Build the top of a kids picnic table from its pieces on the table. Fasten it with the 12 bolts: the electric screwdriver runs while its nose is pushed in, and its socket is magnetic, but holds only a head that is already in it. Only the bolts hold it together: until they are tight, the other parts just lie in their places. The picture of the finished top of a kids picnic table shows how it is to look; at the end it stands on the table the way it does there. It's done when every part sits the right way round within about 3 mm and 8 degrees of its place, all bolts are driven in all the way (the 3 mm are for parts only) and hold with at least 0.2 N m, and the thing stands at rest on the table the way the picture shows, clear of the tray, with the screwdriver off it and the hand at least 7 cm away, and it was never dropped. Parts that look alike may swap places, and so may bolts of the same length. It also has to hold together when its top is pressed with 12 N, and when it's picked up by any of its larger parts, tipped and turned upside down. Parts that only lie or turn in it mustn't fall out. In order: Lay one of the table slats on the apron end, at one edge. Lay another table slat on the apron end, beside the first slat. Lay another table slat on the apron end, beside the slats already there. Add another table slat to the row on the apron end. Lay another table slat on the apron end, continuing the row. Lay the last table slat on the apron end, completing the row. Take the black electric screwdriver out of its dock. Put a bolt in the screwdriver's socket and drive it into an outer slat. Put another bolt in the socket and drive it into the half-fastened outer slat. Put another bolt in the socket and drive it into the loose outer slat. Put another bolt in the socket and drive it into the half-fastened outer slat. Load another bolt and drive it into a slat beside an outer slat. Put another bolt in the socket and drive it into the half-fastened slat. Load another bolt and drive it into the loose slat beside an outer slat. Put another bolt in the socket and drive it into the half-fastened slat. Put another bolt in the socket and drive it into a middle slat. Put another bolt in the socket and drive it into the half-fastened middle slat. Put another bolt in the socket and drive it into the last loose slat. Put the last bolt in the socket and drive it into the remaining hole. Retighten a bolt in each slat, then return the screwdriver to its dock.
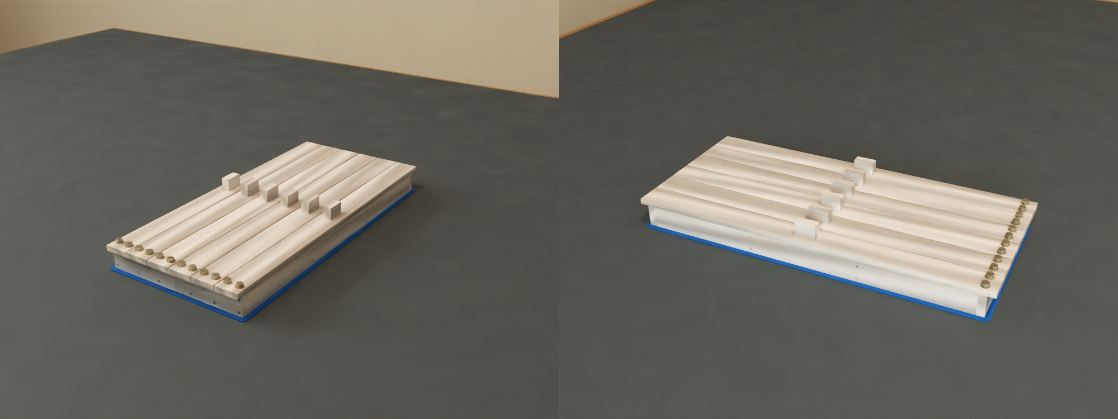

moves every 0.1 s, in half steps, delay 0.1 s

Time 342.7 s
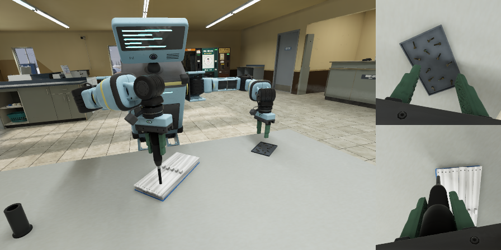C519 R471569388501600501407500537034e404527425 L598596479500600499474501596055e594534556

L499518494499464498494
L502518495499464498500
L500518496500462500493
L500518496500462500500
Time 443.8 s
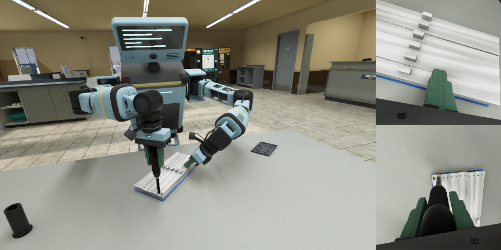C519 R468580389500600501407500537034e400529425 L493608431436570531544501590000e567547476

R499510498
hold
hold
R500512500
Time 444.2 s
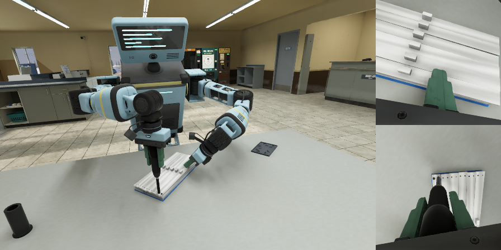C519 R468580389500600501407499537034e400529425 L493608431436570531544501590000e567547476

hold
hold
hold
hold
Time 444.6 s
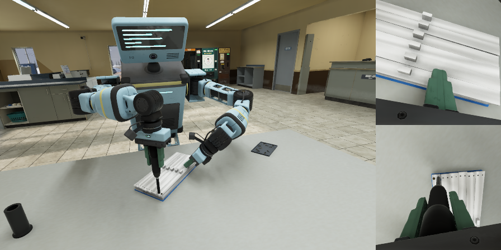C519 R468580389500600501407499537034e400529425 L493608431436570531544501590000e567547476

hold
hold
Re503542501
hold
hold
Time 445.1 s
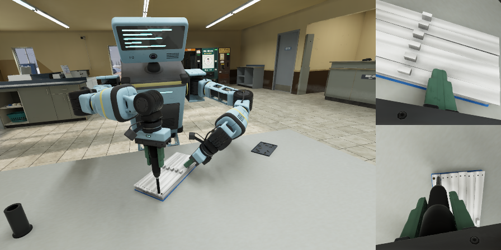C519 R468580389499600500407499537034e401532425 L493608431436570531544501590000e567547476

hold
R499510498
hold
hold
hold
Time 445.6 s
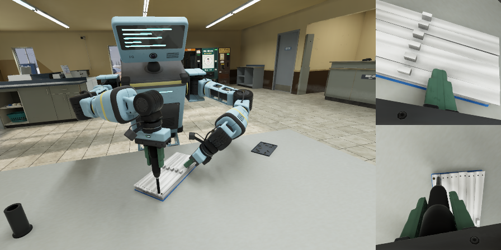C519 R468580389500600501407499537034e401533425 L493608431436570531544501590000e567547476

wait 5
R499502498
R498492501
R486480508
R469470518
R445460533 L500492500
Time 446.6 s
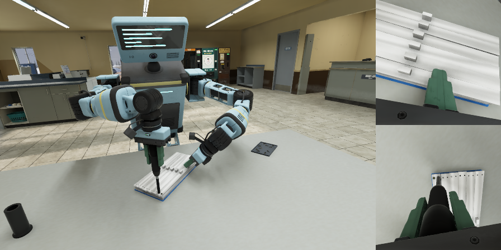C519 R468579389501600500407501537034e399533425 L493608431436570531544501590000e567546476

R433462544500500500500 L501478502499498498500
R428466547 L508458502499490498500
R432470545499500498500 L517450506498480497500
R448478534 L527460508497472495500
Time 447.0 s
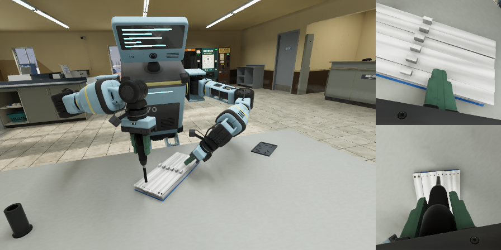C519 R454571397500600500407500537034e383530424 L493604431435571529541500591000e569544478

R468484520 L532478512499466494500
R487490510 L535494513499464494500
L536500512498464492500
L535504513500464491500
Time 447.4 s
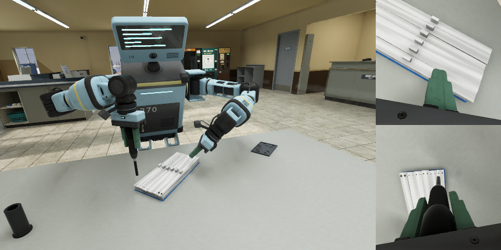C519 R446568403500600500407500537034e374530426 L500598434434574512518501598000e580538488

L535504513501464493500
L536504512501464493500e528476546
L538502511501464493514
L537502513502462492506
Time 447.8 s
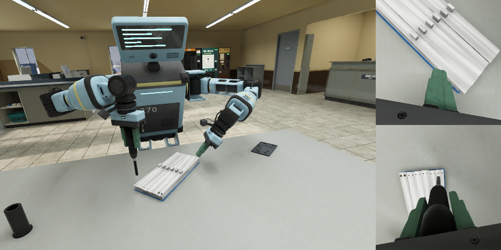C519 R446568403500600500407500537034e374530426 L508599436438578494491500600000e586534499

L537502513502464492500
L537502513502464492500
L537502513502464492505
L538504515504464491500
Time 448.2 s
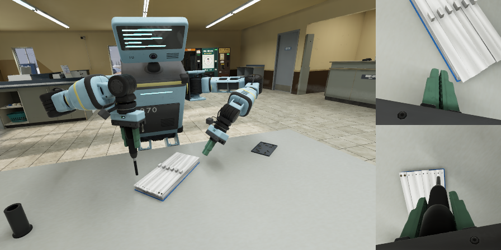C519 R446568403500600500407500537034e374530426 L516599439446582479464500593002e591530508

L538506515505464493500
L540504514505462493500
L540504514506462494500
L538502515506464494500e508494530
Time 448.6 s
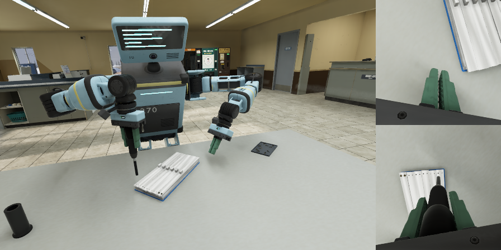C519 R446568403500600500407500537034e374530426 L524600442459585468439500580004e593529517

L539502517506464494500
L539502517506464494500
L539504517506464494504
L539504517507462496500
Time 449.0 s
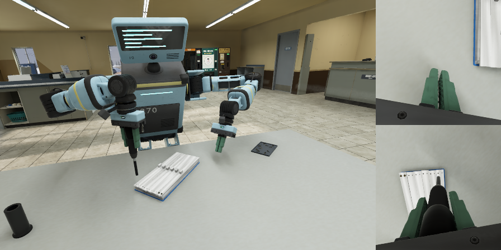C519 R446568403500600500407500537034e374530426 L533600446472588462420500560004e595529524

L538502518507462496500
L538502518509464495500
L538502518510464497500
L539502517508464498500
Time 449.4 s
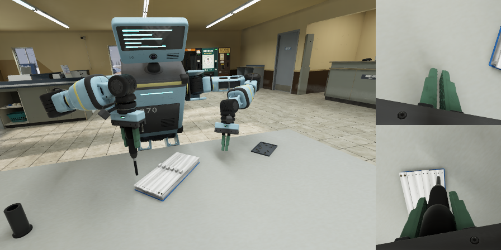C519 R446568403500600500407500537034e374530426 L541601449485591461407500536006e596530529

L540502519508464498500
L539502520508464498500e502496515
L537502521509464500500
L538502518509464500500
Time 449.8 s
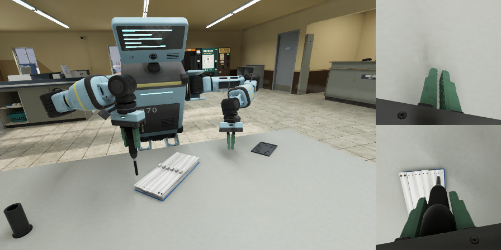C519 R446568403500600500407500537034e374530426 L550601454497593464400500509006e596531533

L539504520509462500500
L537504521507462501500
L537502521507464501503
L537502521508464502500
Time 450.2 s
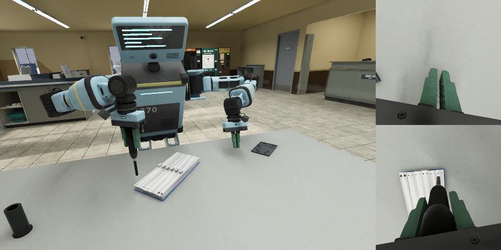C519 R446568403500600500407500537034e374530426 L558602458506595471402500481006e596531537

L535502522508464502500
L535502522508464502500
L535502522508464502500
L535502522507464505500
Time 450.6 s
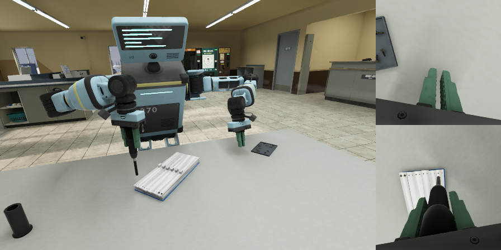C519 R446568403500600500407500537034e374530426 L566602462511597479411500455008e596532540

L535502522507464505500
L535502522507462505500
L535502522505462504500
L535500522505464504500
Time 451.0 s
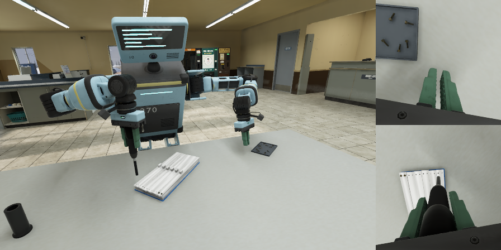C519 R446568403500600500407500537034e374530426 L573603467512598487427500432008e596533544

L533502523506464506503
L532502521506464506500
L534502520504464507500
L534502520504464507500
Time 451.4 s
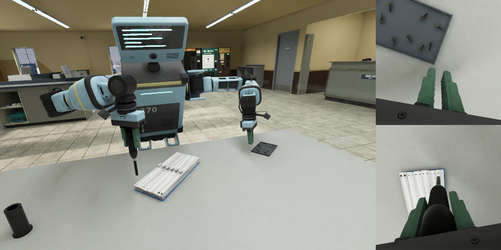C519 R446568403500600500407500537034e374530426 L581603472510599494448500415011e596533548

L534502520504462507500
L533502518502462508500
L531504519502464508500
L530512517502466508500
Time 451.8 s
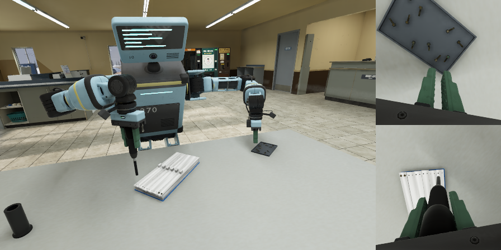C519 R446568403500600500407500537034e374530426 L588604476505600499474500403011e595534552

L529524516501470506500
L519528510500480504500
L507526505
L501518502500498500500
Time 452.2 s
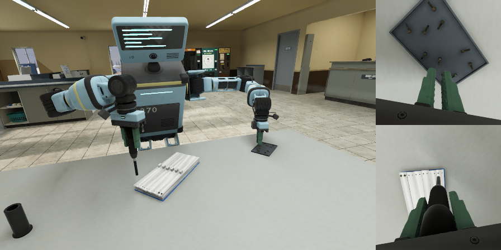C519 R446568403500600500407500537034e374530426 L594608479500600500495500400011e595534554

hold
hold
hold
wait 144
L500500500500498500500
